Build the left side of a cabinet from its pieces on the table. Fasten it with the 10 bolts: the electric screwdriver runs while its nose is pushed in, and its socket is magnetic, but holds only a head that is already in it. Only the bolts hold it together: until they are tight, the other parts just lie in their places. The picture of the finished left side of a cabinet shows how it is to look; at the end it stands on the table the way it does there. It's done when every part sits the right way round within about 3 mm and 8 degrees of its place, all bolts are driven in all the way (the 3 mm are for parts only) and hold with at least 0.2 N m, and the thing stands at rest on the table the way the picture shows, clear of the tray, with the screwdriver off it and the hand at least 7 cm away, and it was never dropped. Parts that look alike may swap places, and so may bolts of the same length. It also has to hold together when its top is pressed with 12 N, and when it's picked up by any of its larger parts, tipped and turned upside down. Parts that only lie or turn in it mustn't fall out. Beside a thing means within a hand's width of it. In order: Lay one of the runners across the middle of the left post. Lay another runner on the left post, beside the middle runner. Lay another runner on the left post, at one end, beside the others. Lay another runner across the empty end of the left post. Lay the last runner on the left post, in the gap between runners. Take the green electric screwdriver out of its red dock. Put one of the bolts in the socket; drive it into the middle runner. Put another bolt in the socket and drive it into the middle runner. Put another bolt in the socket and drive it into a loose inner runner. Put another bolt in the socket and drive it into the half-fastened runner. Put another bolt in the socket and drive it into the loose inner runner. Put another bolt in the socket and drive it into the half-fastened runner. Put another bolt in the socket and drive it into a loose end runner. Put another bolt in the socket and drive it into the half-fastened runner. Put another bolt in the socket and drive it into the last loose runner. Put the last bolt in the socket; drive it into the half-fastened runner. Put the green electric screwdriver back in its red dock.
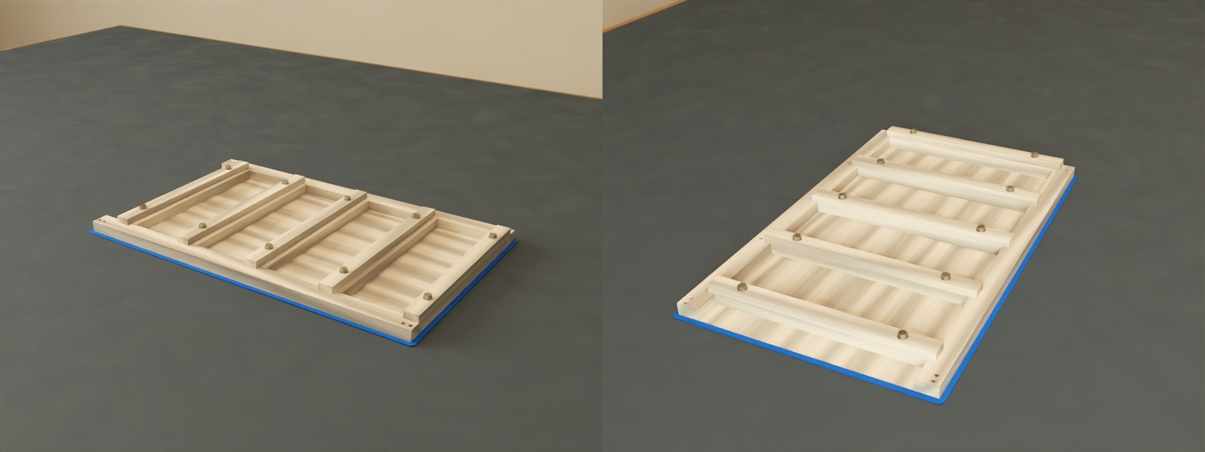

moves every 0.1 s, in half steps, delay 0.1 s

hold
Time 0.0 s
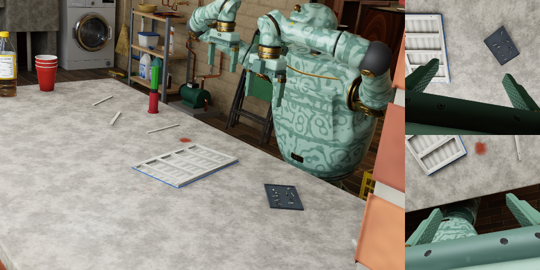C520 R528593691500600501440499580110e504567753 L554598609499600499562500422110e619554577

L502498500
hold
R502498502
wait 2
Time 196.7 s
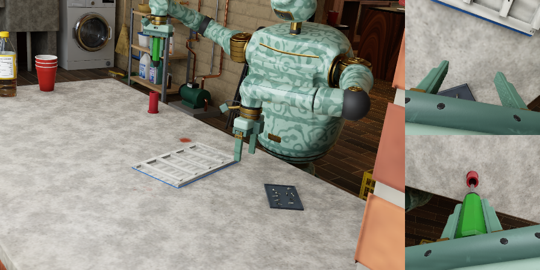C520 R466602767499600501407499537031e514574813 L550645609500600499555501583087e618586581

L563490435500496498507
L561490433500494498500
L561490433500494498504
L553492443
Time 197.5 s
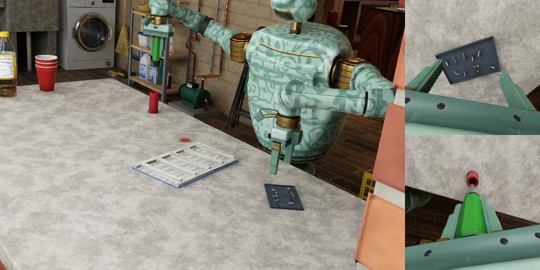C520 R466602767499600501407499537031e514574813 L571642586501600499551500586098e644583580

L506498496500500498505
hold
L500498500500498500497
hold
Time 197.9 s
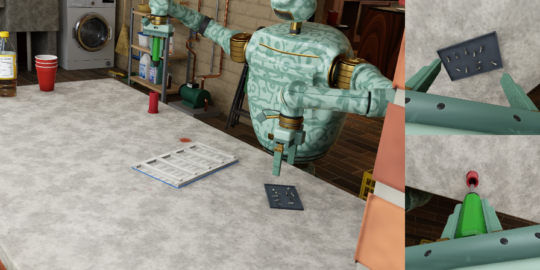C520 R466602767499600501407499537031e514574813 L572641585501600499551500586100e645583580

hold
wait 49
L500500500500494500497
L500502500500480500507
L498504498500462500493
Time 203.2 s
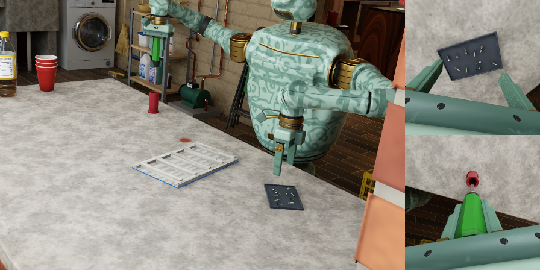C520 R466602767499600501407499537031e514574813 L572641585501600500547500588097e644583580

L498506496500442500500
L498508494500428500490
L496508492500418500500
L496508492498412500491
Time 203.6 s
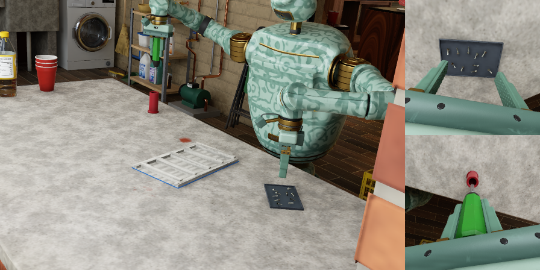C520 R466602767499600501407499537031e514574813 L572643584501600500501500600082e644586580

L498508492498410500500
L497508490500410500492
L496508492500410500500
L496510492500410500492
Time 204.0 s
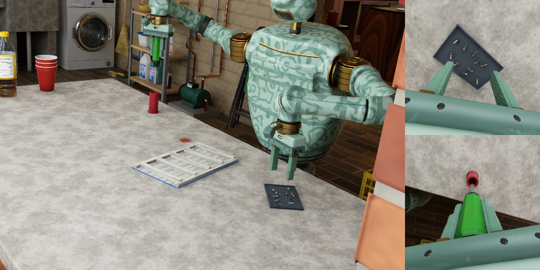C520 R466602767499600501407499537031e514574813 L571645582501600501437500577065e643590580

L496510492500410500500
L498508492498410500492
L498508494498410500500
L496508492500410500491
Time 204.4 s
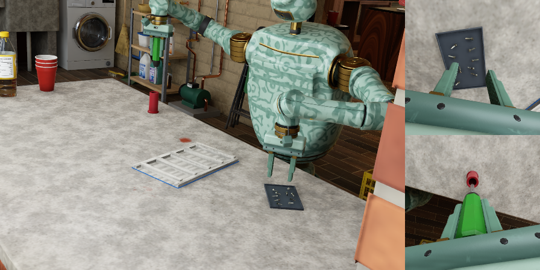C520 R466602767499600501407499537031e514574813 L570647581500600501402500518049e642594580

L496508492500410500500
L496508492500410500492
L498508492500410500500
L498508492500410500492
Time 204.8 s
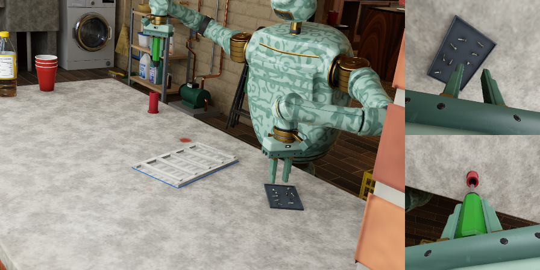C520 R466602767499600501407499537031e514574813 L569649579499600501413500450032e640599581

L498508492500410500500
L496508492498410500492
L496508492498410500500
L498508494500416500494
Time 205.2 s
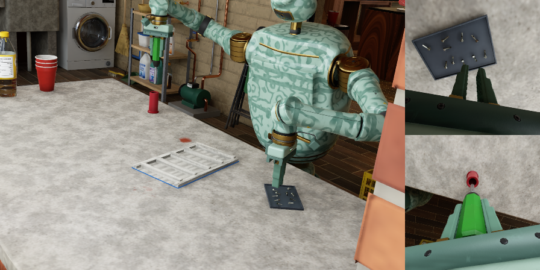C520 R466602767499600501407499537031e514574813 L568651578499600499466499406016e639604582

L500510494500426500500
L498512496500442500500
L498516498500466500500
L500516498500484500500
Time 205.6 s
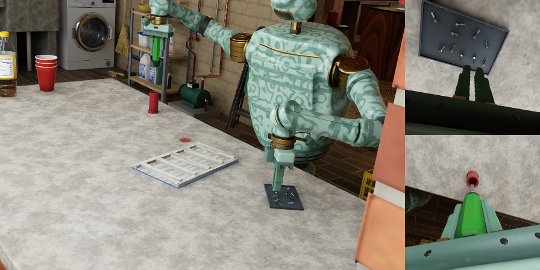C520 R466602767499600501407499537031e514574813 L567654577499600499516499401010e638608583

hold
hold
L502500502
hold
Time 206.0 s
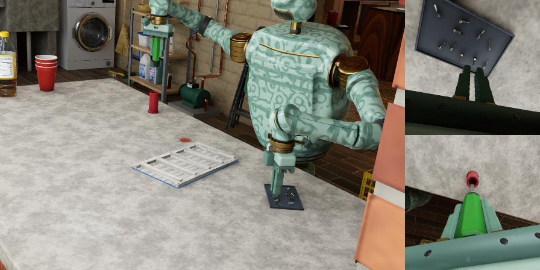C520 R466602767499600501407499537031e514574813 L567656576499600499521499402010e638609584

hold
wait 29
L500500500
L500510498500496500500
L500522498498494500500
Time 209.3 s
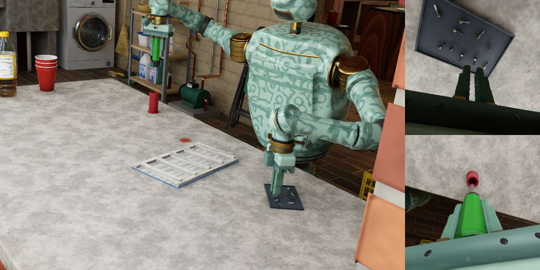C520 R466602767499600501407499537031e514574813 L567657576500600499522499402010e638609584

L500524498498496502500
L500520498500496502500
L502516498500498500500
L500512500
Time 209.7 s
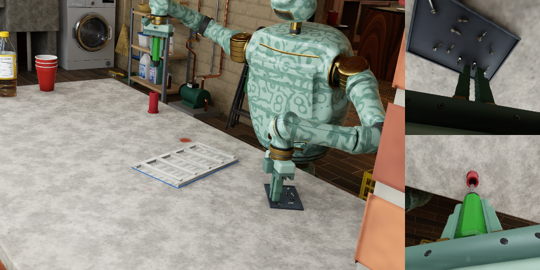C520 R466602767499600501407499537031e514574813 L567662576499600499524499403010e638612585

hold
L502502500
hold
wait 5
L502502500500500500490
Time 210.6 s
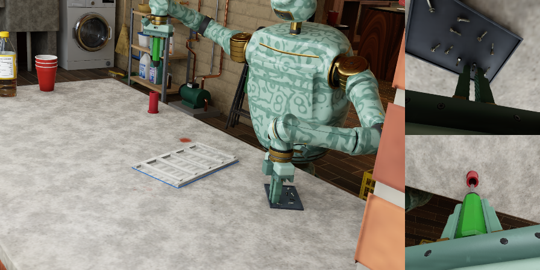C520 R466602767499600501407499537031e514574813 L567662576499600499524499403010e638612585

hold
hold
hold
hold
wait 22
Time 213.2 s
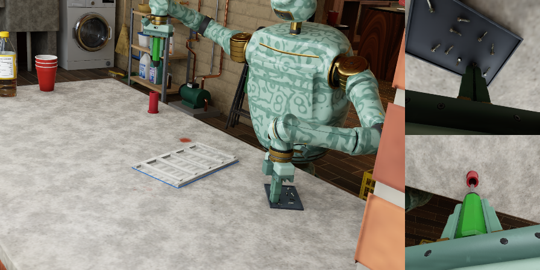C520 R466602767499600501407499537031e514574813 L567662576499600499524499403002e638612585

hold
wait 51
R506496492500488500500 L502492500
R515496477500468500500 L502478502
R526498463500452500500 L499464510504516504500
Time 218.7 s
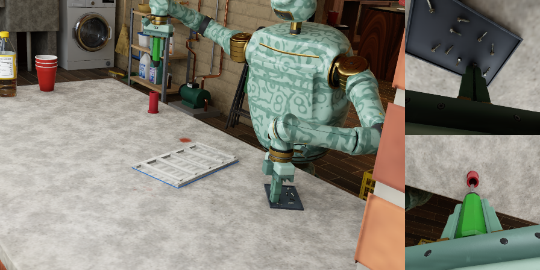C520 R466602765499600501405499531031e513574812 L567661576499600499524499403002e639611585

R533498450498440500500 L493454524509542512500
R539496442498428500500 L492460536513562517500
R545496436500416500500 L490478543513576523500
R549496431500410500500 L488490545512582529500
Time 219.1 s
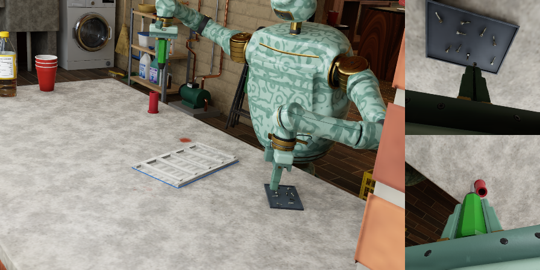C520 R474602754498600501402498480031e509573810 L565653582490599507488506401002e642609584

R549498431500408498500 L488494547510582534500
R547498434500406498500 L489494549506582536500
R547498432498406498500 L488494547502580540500
R547498432498408498500 L488494545500578544500
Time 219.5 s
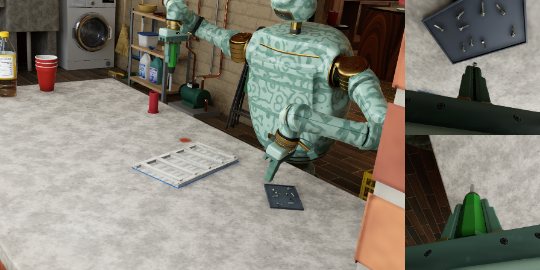C520 R484602739499600500439500421031e498575802 L563652592475594524430499429002e647610585

R548498429500408500500e424536426 L488494545496576546500
R546498430500408500500 L488494545492574548500
R548496429498408498500e438512415 L490494549491572553500
R547496432500408498500e452488420 L492494546489568555500
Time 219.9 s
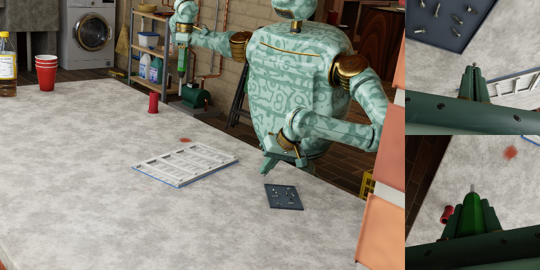C520 R494602724499600499506499400031e483581784 L560651602462584539408467480002e652613588

R547494432500408500500 L490492545485566559500
R549492431498408498500e461484408 L490490545481564561500
R548494429498408498500e469476407 L490492547481560563500
R546494428500408498500 L490490545479558565500
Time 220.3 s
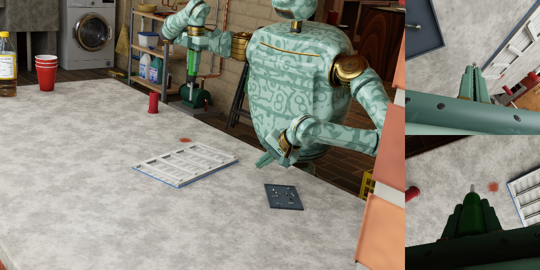C520 R504601708500600500570500428031e475577763 L557650612450570551433431529002e657617590

R548494429498408498500 L492488544476554569500
R549496431498408498500 L492490546474548571500
R544496430498408498500 L490490545472544572500
R546494428498408498500 L488490545470542574500
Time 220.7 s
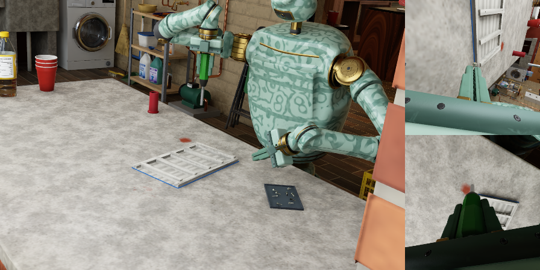C520 R515601692500600501600500492031e473572741 L555648622441552561493421561002e660622595

R550494429498408498500 L490490545468538576500
R551496431498408498500 L492488544466532576500
R547496434498408498500 L494488544466528576500
R547496432498408500500 L494490542468524574500
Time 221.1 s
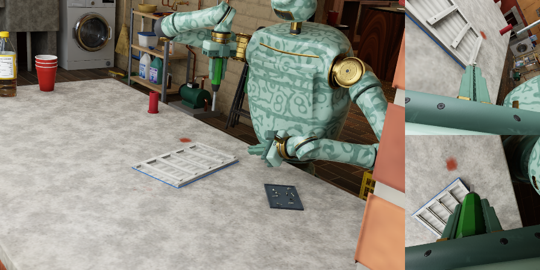C520 R526600676501600501580499560031e477566722 L552645631434533568550452572002e661630601

R548496427498408500500 L496492536471518566500
R548496427500408498500e536482426 L497498528477512549500
R548498427500408498500 L499504518486506533500
R546498428498408498500 L499504510493502518500
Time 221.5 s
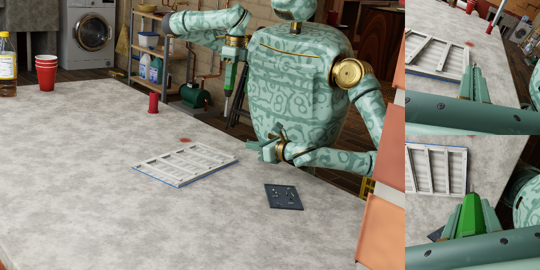C520 R537600661500600502521498598031e485561706 L551644638432518571571494570002e661637608

R546498430498410498500
R545498436498416498500
R537500440498426498500
R530506452498440498500
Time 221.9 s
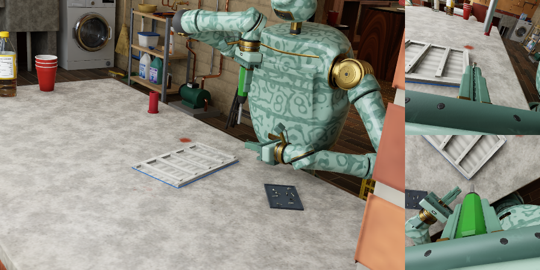C520 R547601646499600502456498590031e496556694 L550644639431515571571499570002e661638608

R522512465498454498500
R513516477498472498500
R505520490500488500500
R502516498
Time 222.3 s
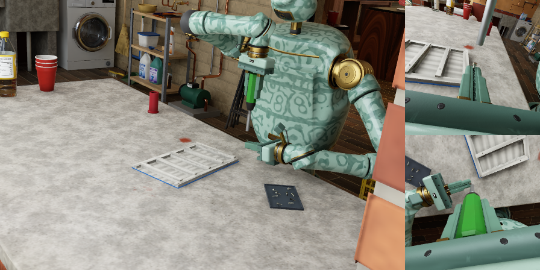C520 R552604639500600501431499572031e500557690 L550644639431515571571499570002e661638608

Re496514498
hold
hold
hold
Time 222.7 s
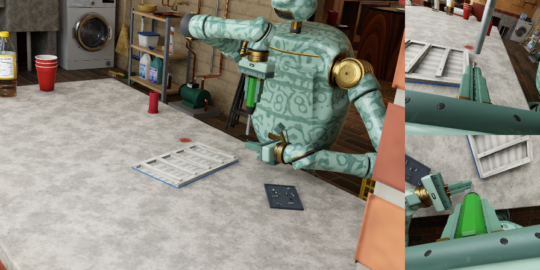C520 R552606639499600502431498572031e499559689 L550644639431515571571498570002e661637609

hold
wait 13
R502498502
R504504500
R506510500
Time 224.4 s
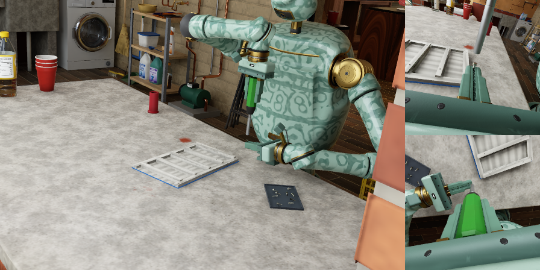C520 R552607639499600502431498572031e499559689 L550644639431515571571499570002e661637609

R506512500
R504510502
hold
hold
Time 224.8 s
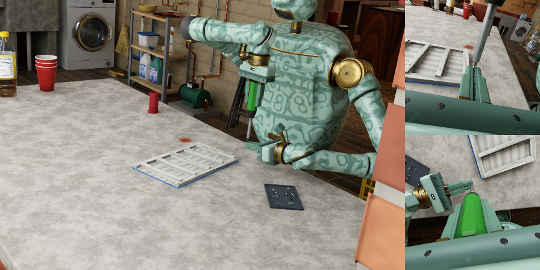C520 R553609639499600502431498572031e500561688 L550644639431515571571498570002e661637609

hold
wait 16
R500502502
R500506502
R500506500
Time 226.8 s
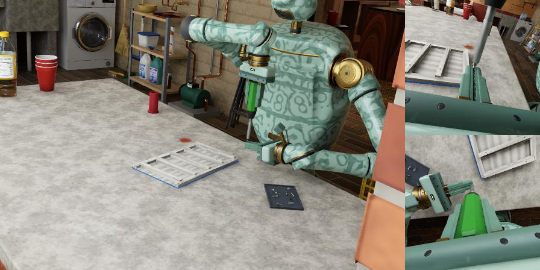C520 R553610639499600502431498572031e499561688 L550644639431515571571498570002e661637609

R500506500
R502506502
R502506502
hold
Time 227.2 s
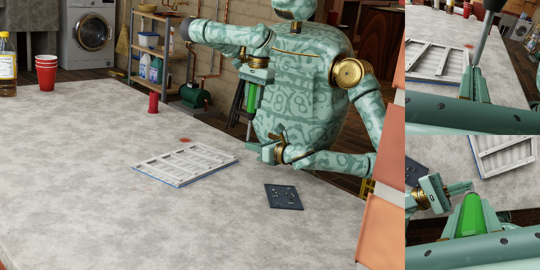C520 R553611639499600501431498572031e499562688 L551645639431516571571498570002e661637608

hold
R500504502
R500506502
hold
hold
